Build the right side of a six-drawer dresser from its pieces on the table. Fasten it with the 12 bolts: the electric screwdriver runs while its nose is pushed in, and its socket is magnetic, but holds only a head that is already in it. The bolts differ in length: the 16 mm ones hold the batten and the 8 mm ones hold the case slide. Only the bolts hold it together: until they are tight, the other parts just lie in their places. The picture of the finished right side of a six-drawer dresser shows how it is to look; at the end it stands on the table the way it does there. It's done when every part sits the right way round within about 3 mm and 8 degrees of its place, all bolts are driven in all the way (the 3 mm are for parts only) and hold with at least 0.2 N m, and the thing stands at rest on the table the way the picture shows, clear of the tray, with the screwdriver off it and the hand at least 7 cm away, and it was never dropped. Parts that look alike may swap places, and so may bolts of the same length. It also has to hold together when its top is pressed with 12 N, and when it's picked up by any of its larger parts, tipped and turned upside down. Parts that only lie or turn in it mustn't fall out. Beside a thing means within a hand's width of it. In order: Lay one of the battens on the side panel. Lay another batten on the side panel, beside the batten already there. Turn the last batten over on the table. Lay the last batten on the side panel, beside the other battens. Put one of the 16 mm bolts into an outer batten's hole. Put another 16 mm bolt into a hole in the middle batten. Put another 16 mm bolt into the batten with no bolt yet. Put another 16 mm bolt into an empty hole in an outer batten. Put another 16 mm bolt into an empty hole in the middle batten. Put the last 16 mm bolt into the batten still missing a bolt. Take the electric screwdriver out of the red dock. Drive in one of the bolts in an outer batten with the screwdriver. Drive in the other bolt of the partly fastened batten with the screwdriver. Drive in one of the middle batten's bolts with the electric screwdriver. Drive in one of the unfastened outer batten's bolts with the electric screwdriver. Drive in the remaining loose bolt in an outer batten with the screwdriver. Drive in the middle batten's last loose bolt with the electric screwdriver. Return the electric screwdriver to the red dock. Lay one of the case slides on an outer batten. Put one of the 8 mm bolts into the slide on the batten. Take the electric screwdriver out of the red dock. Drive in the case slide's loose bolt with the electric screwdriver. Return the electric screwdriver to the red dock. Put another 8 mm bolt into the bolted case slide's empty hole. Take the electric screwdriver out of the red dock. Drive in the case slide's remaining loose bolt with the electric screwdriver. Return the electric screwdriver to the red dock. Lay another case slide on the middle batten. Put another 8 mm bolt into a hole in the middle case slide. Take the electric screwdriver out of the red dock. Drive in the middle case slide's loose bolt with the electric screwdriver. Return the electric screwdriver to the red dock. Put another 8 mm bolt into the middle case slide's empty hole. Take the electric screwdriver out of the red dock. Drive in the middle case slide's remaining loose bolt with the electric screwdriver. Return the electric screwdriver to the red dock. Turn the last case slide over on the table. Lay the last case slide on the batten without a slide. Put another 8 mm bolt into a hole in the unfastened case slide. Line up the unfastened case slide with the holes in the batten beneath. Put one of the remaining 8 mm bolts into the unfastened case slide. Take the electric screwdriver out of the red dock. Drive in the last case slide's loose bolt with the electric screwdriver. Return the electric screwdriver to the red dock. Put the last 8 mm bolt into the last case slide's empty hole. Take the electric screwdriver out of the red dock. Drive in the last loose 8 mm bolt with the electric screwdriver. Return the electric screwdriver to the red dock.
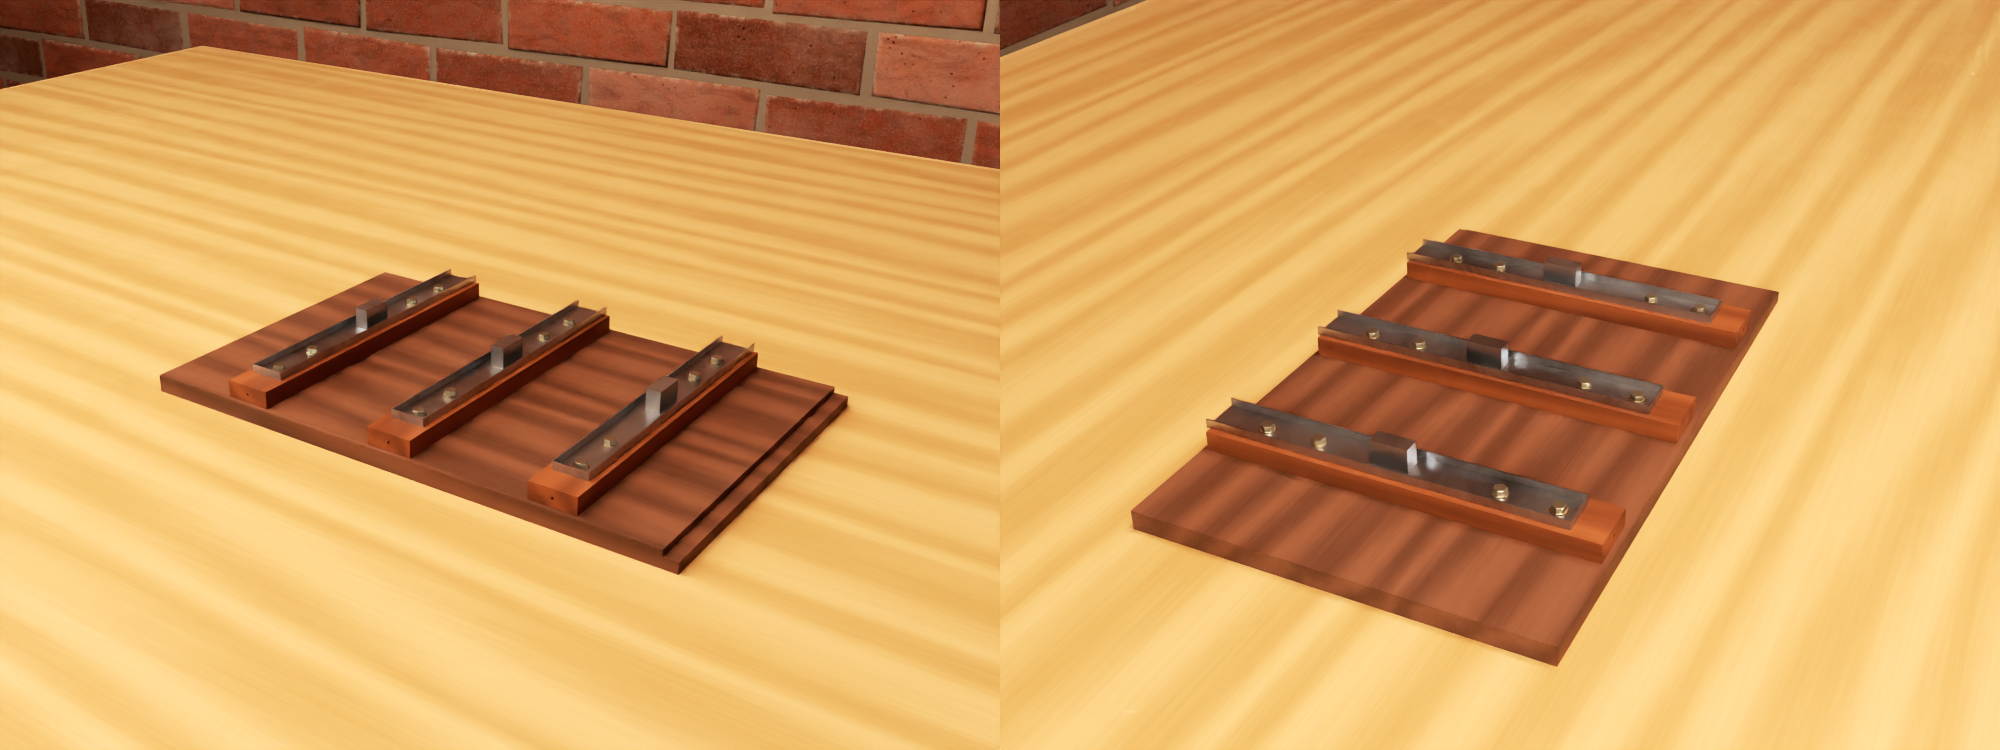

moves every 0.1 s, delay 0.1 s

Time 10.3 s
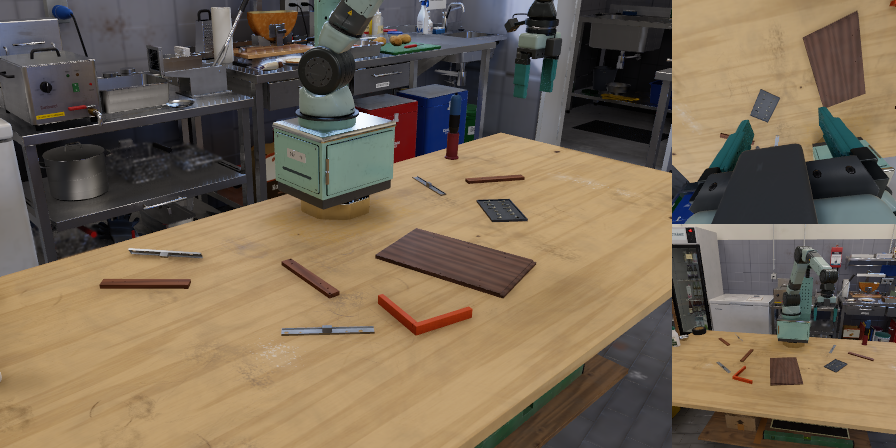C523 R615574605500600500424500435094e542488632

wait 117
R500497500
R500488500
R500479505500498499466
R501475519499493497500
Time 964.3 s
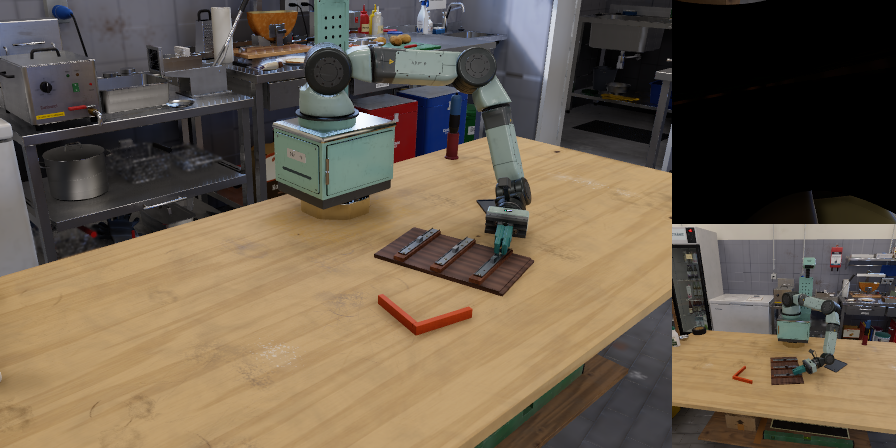C523 R595652567466522409594500465005e590569652

hold
hold
hold
R499501500
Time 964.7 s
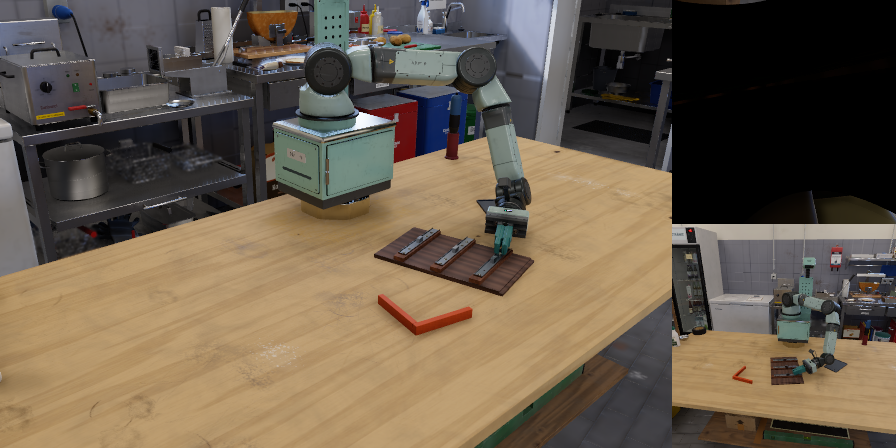C523 R595652567466522409594500465005e590569652

R499501500501500499500
hold
hold
R500501500
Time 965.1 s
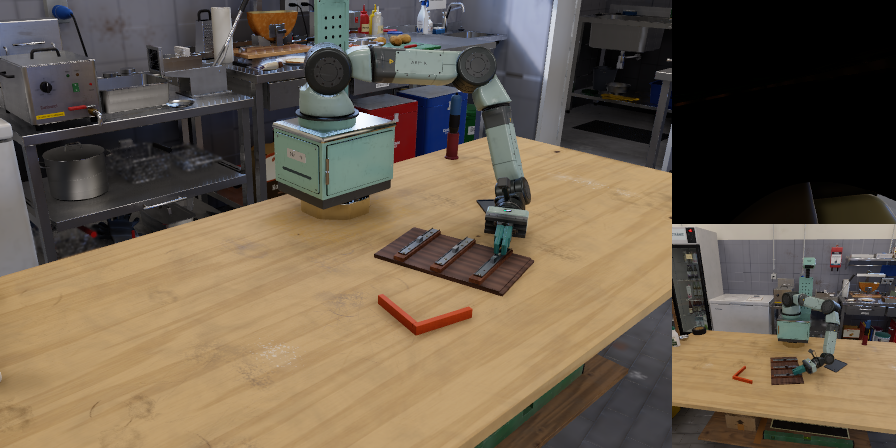C523 R595653567466523409594499465005e590568652

hold
hold
hold
hold
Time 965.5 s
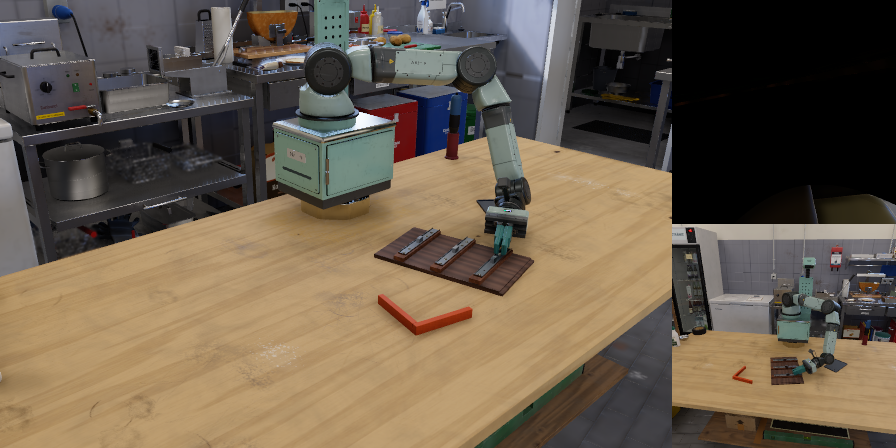C523 R595653567466523409594499465005e590568652

hold
hold
hold
hold
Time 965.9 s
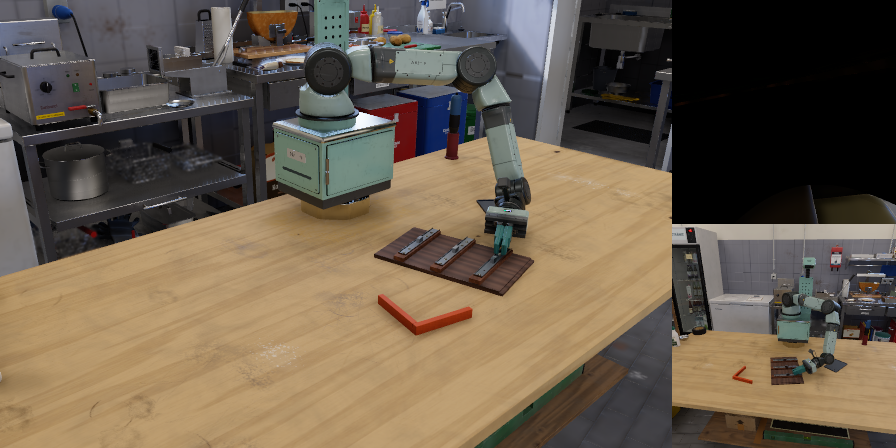C523 R595653567466523409594499465005e590568652

hold
Re500498495
R500501500501500500490
hold
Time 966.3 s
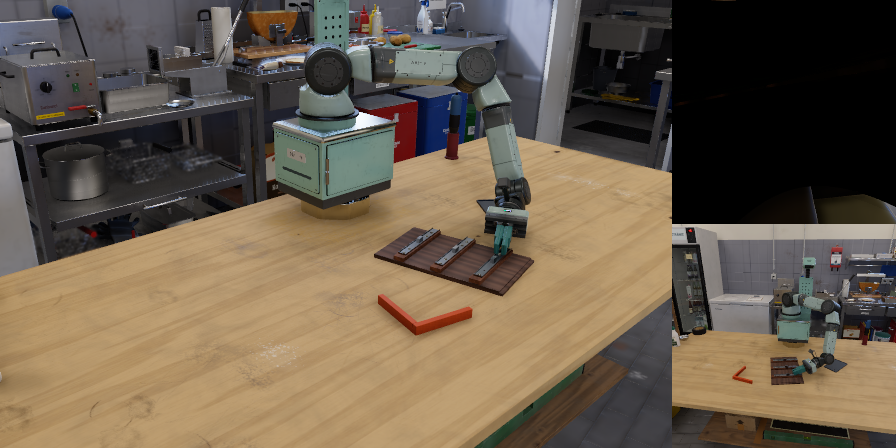C523 R595653566466523409594499465005e590567650

R500501500500500500514
R500501500500500500511
R500501500
hold
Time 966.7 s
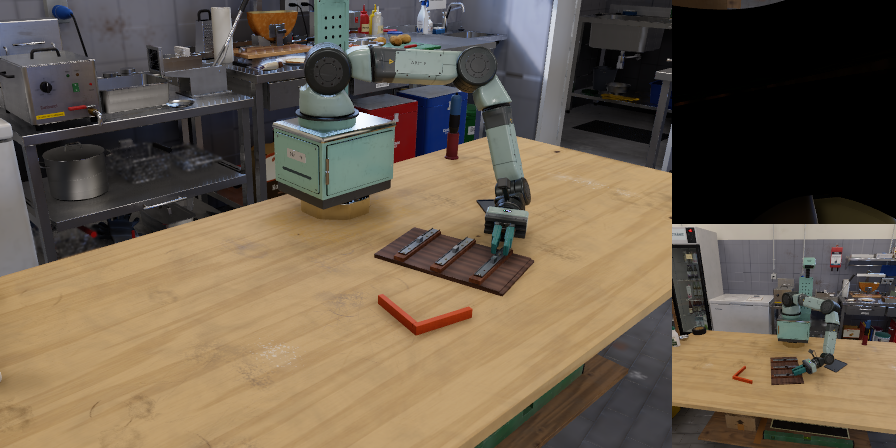C523 R595653567466523409594499465019e590568650

R501500500
R501499500
R501497500
R501495500
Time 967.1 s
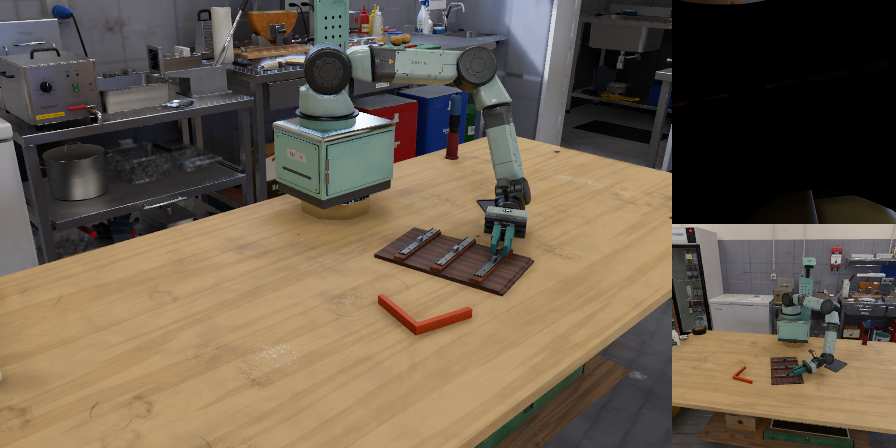C523 R595653567466523409594500465016e590567650

R500495500500500500510
R500496500
R500497500
R500498500
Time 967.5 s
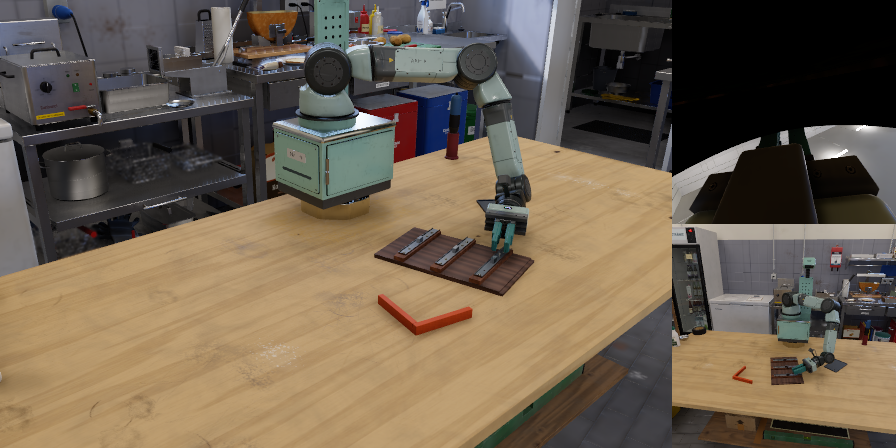C523 R595651567466524409594499465026e590565651

hold
hold
hold
hold
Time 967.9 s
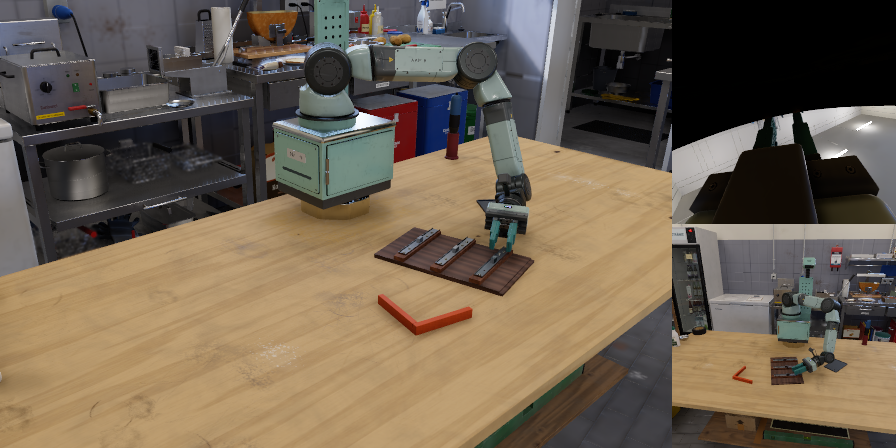C523 R595650567466524409594499465026e590565651

hold
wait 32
R500500500500500500540
R500495500503499500540
R500489500507498500540
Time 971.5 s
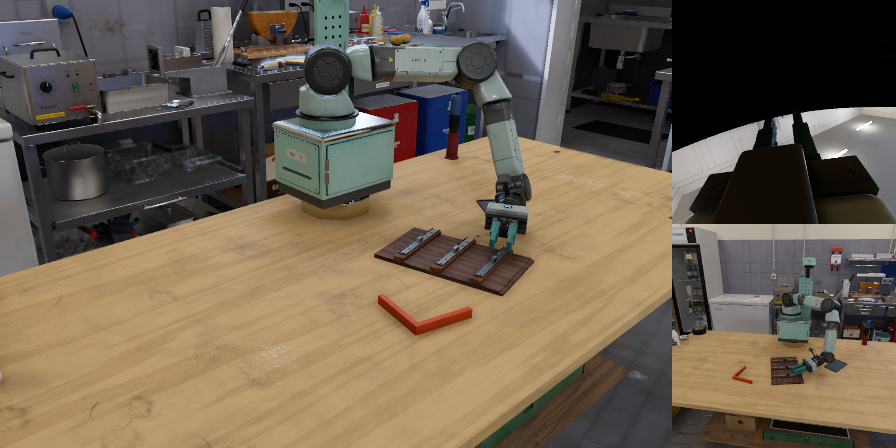C523 R595650567466524409594500465026e590564651

R500490499515497499538
R499497499522496499500
R500502500527493498500
R501505502528492497500
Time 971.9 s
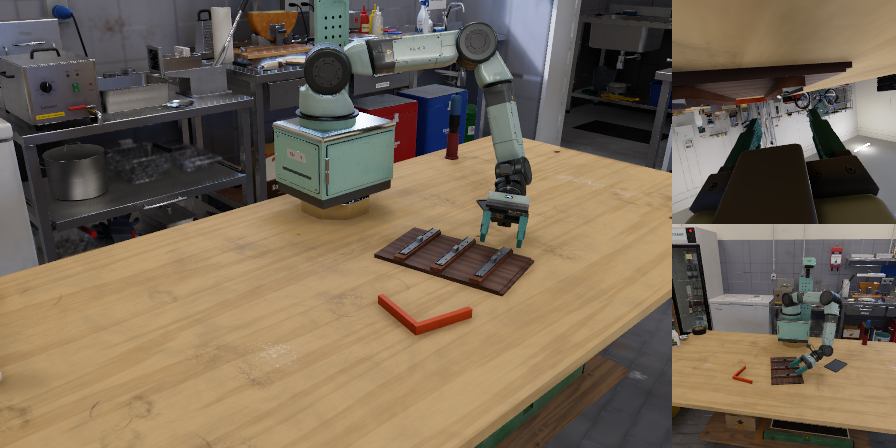C523 R595647566471547416595507471070e587545644

R501506503528491496500
R501506502528490496500
R501505502527489495500
R501504503526488494500
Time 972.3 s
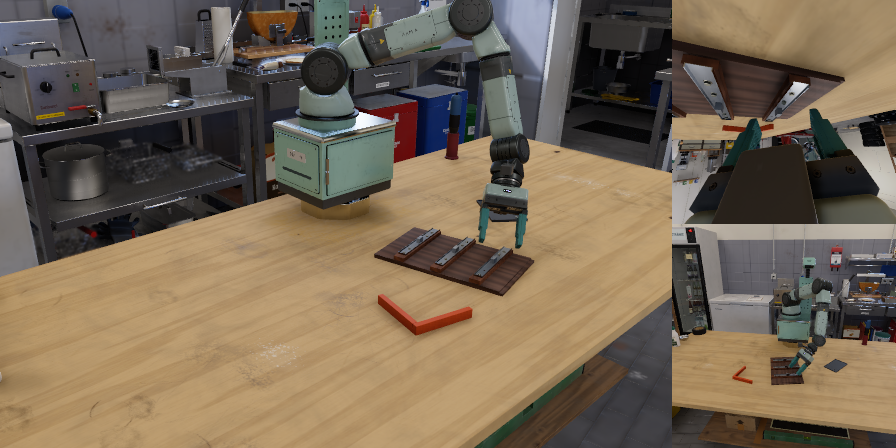C523 R595650568485579440599510489070e578529626

R501504503522489494500
R501504502518491494500
R501506502513494495500
R500507500508496497500
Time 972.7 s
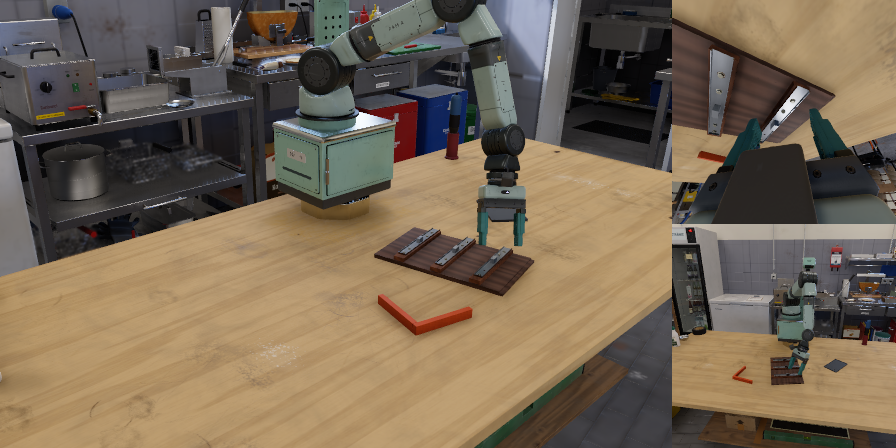C523 R596652569500594465600502507070e567523608

R500506500504498498500
hold
R500501500500500500500
hold
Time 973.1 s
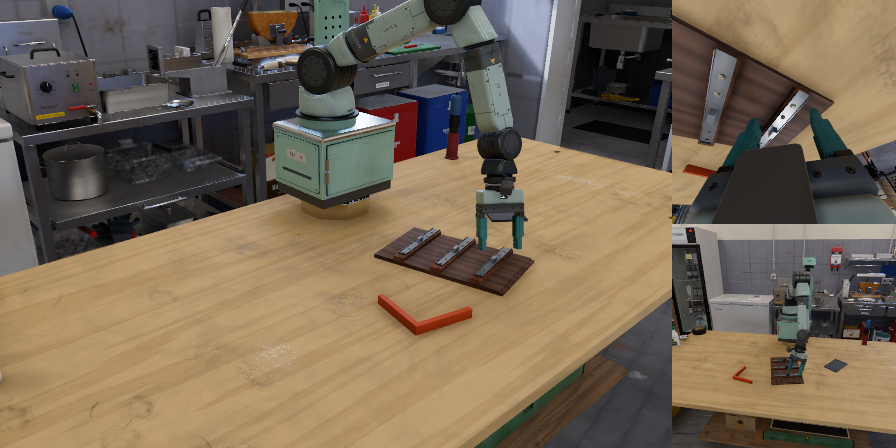C523 R596654569503595470600499509070e566523605

hold
hold
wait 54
R500498500500499500493
R500492499501495501500
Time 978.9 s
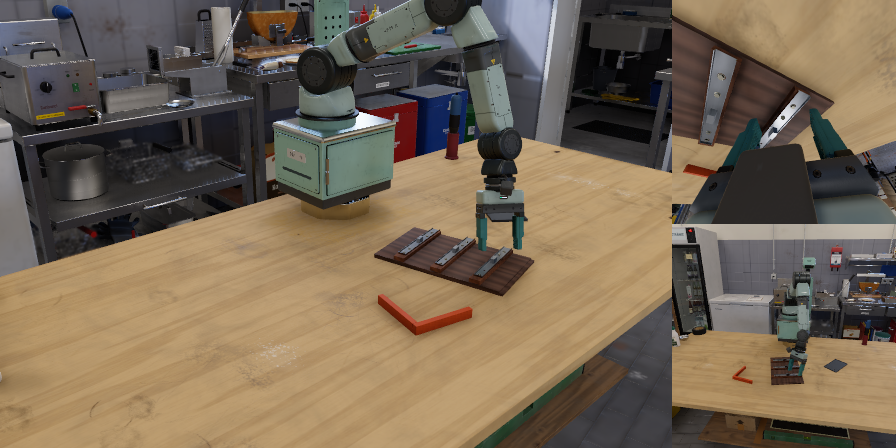C523 R596653569503595470600500510070e566523605

R501488498502489501500
R501491498502480501493
R501495498503473501493
R502498497503470501493
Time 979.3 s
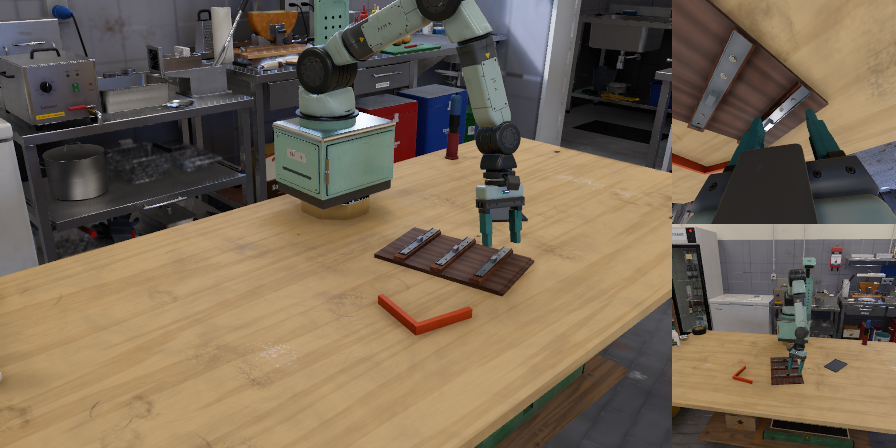C523 R596650568509596475593501537056e558520598

R502500496502470501493
R502501498501471500493
R502501498501474499493
R501503498500478499493
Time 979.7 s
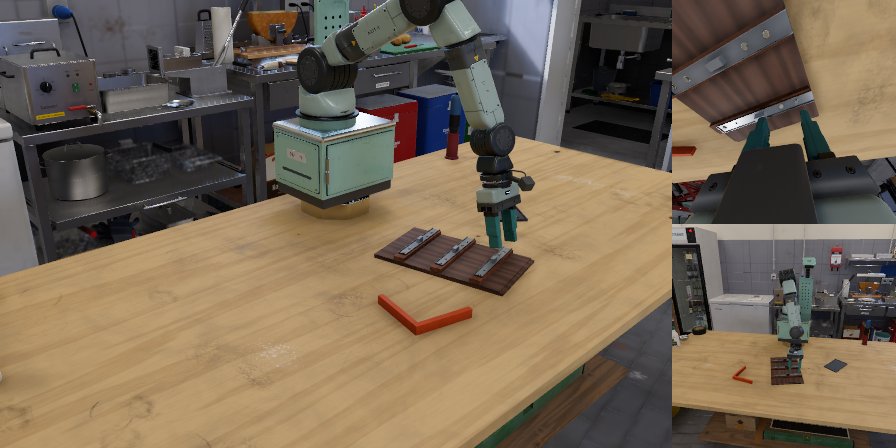C523 R597650567518597483569500573042e549521588

R501505498500484499493
R501507500500491499493
R500507499500496500493
R500504500500498500494
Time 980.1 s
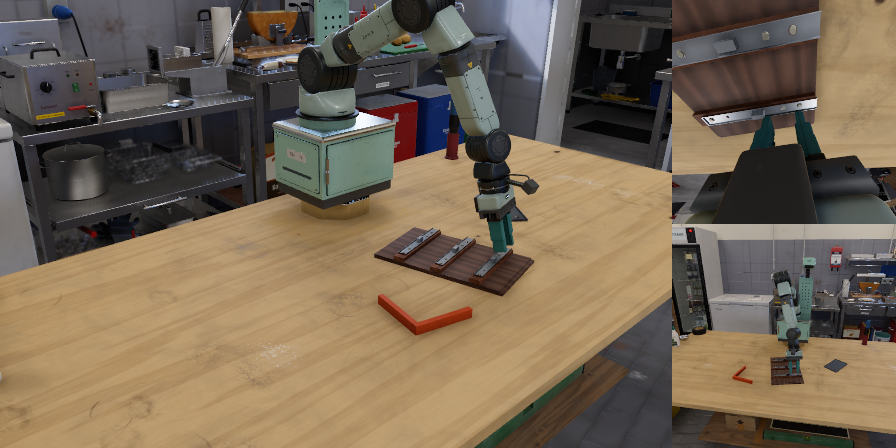C523 R598652567522597486556500583028e547524585

R499502499500500500500
hold
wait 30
R500500500500500500493
hold
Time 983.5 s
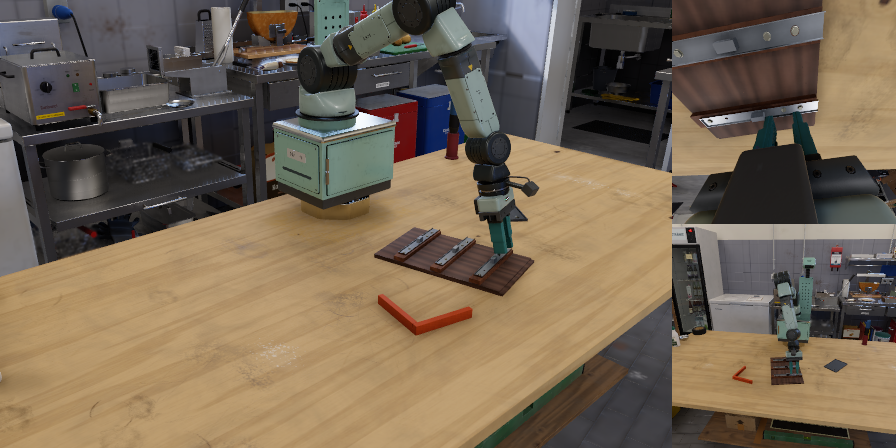C523 R597653567522597486556500583026e548524585

hold
R500500500500500500496
hold
R500502500
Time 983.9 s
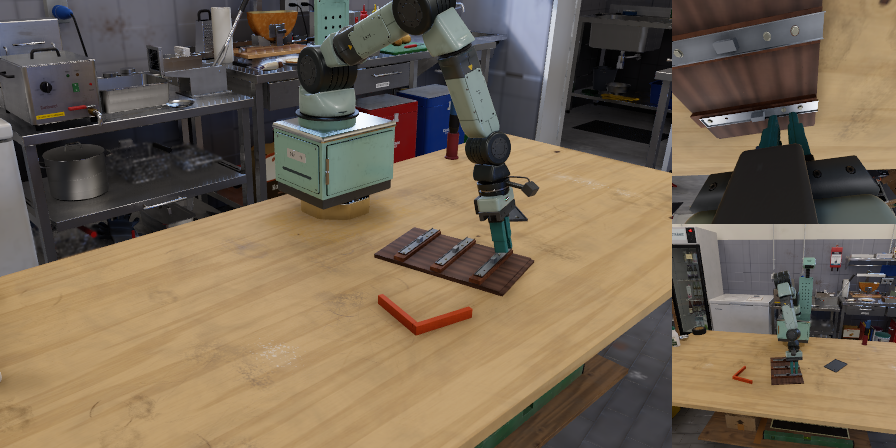C523 R597653567522597486556500583015e548524585

R500506500
R501508500
R501507500
R501504500
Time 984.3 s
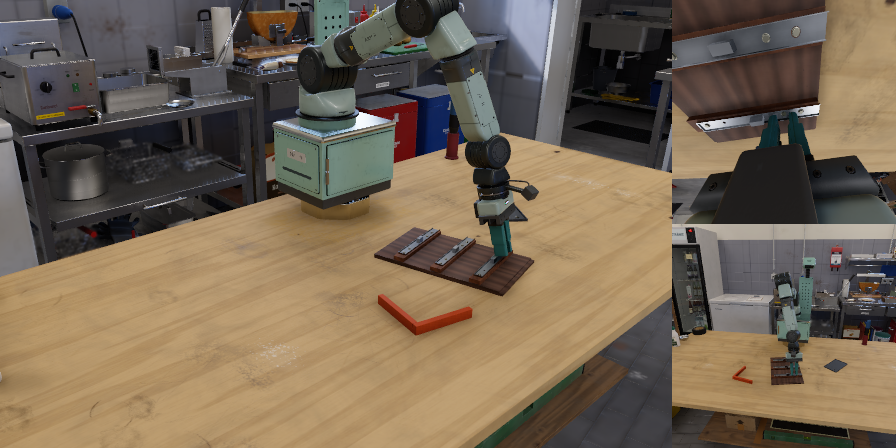C523 R598656567522597486556500583015e550526585

hold
hold
hold
hold
R500500500500500500496
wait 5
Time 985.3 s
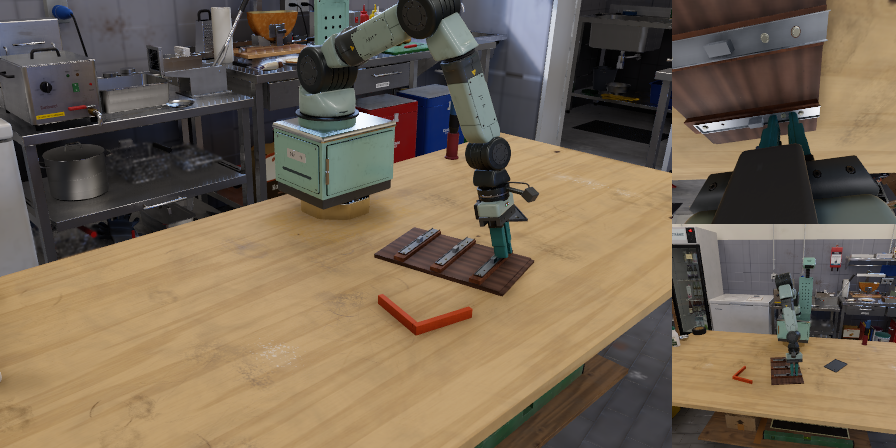C523 R598656567522597486556500583011e550526585

R500500500500500500497
hold
R500500500500500500497
hold
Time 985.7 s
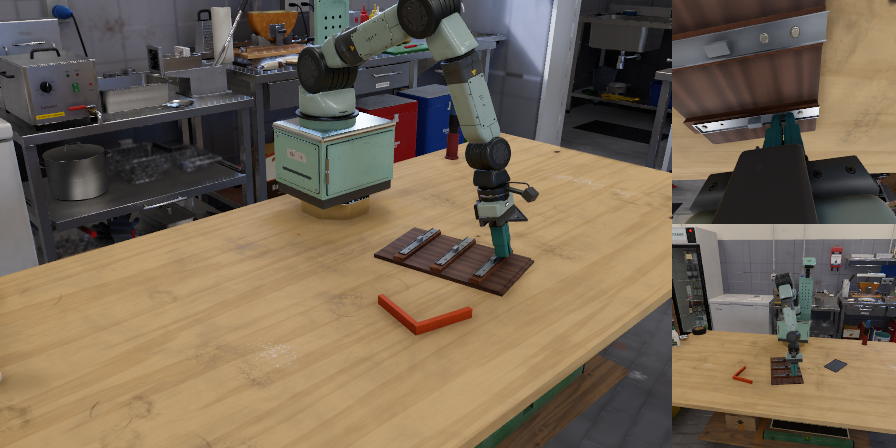C523 R598656567522597486556500583006e550526585

R500500500
hold
hold
R500500500500500500506
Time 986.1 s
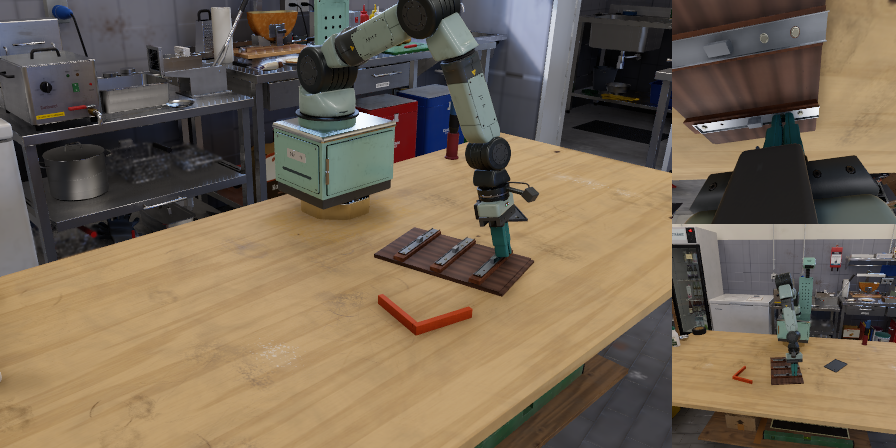C523 R598656567522597486556500583006e550526585

hold
hold
hold
hold
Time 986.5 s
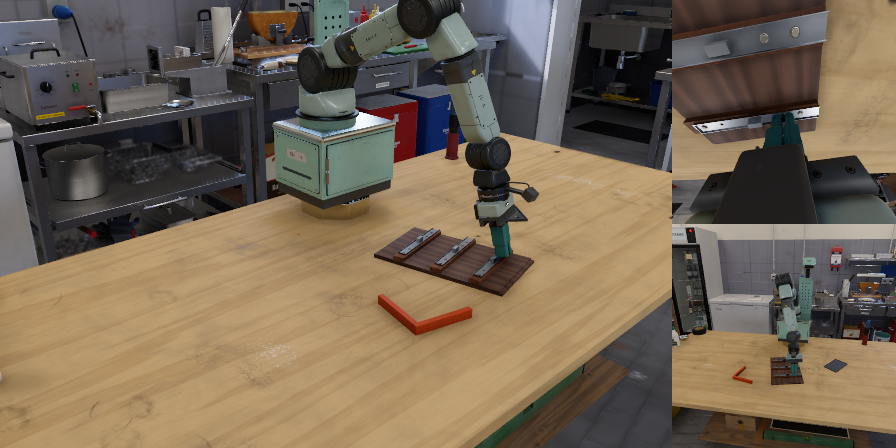C523 R598656567522597486556500583006e550526585

hold
hold
hold
hold
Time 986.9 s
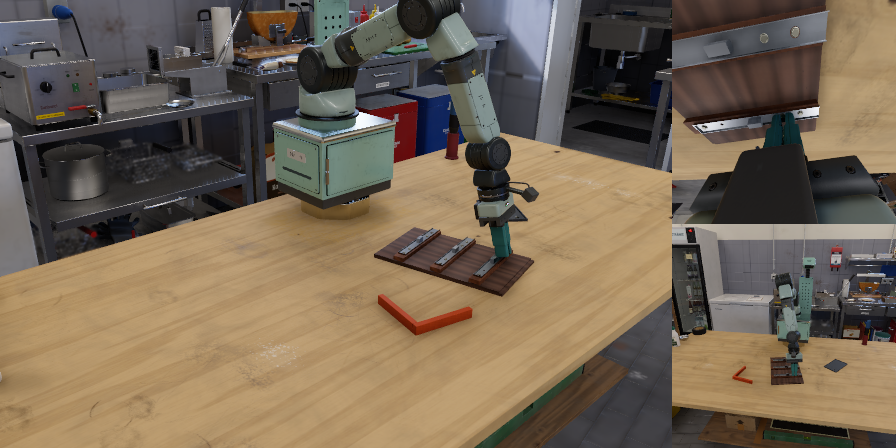C523 R598656567522597486556500583006e550526585

hold
hold
R499499500
R499498500
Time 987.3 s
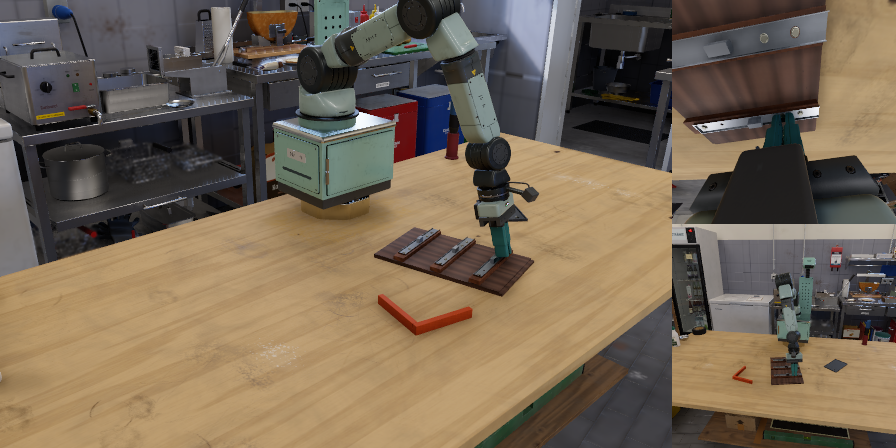C523 R598656567522597486556500583006e550526585

R499497500
R499497501
R498497502
R499497501
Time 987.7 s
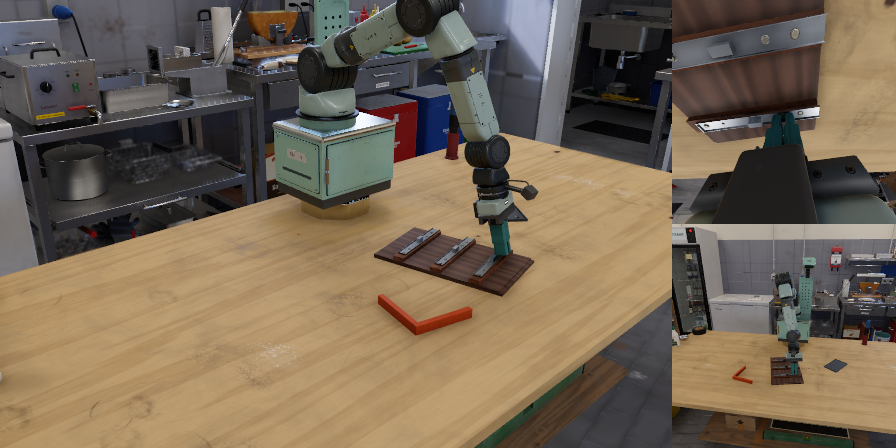C523 R597655567522597486556500583006e550525586

R499497500
R500498500
hold
hold
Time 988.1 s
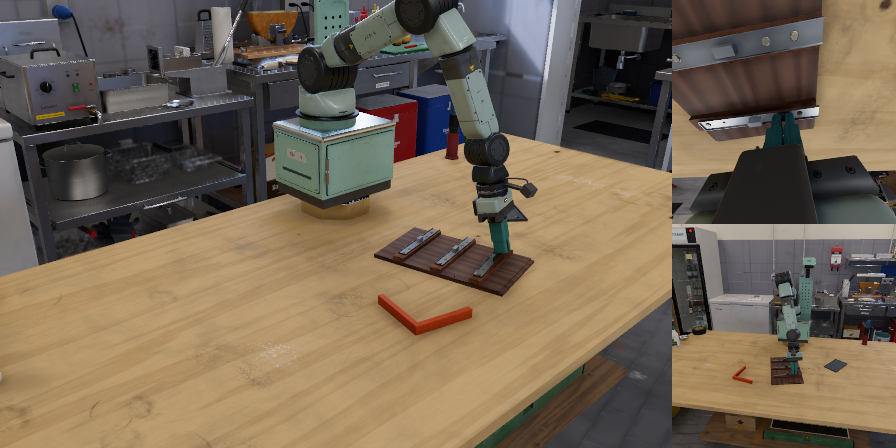C523 R597654567522597486556500583006e549524586

hold
hold
hold
hold
